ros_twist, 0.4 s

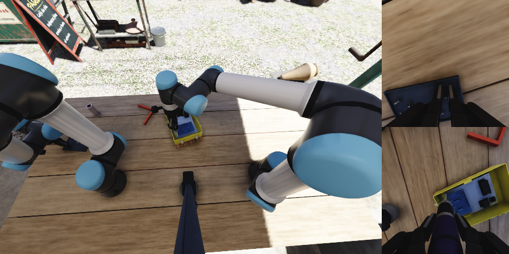R 302 57 217, 0 0 -100, 99 -16 0, 45. L 292 739 28, 0 0 -100, 35 94 0, 10. Camera -94 -4 847, 50 -3 -87, -6 -100 0

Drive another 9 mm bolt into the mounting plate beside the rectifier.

right_twist: {linear: {x: 0.000, y: 0.000, z: -0.007}, angular: {x: 0.00, y: 0.00, z: 0.00}}
right_gripper: {position: 0.035}
left_twist: {linear: {x: 0.000, y: 0.000, z: 0.000}, angular: {x: 0.00, y: 0.02, z: 0.00}}
left_gripper: {position: 0.000}
